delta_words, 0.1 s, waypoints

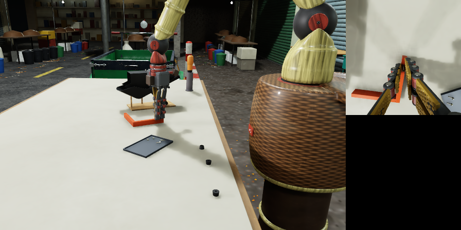R -55 361 1101, 0 100 0, 59 0 -81, 11. Base. Camera 400, 0 31 95, 100 -1 0

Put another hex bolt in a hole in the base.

R up 1 near 1 tipaway 0 open 1 B500500500
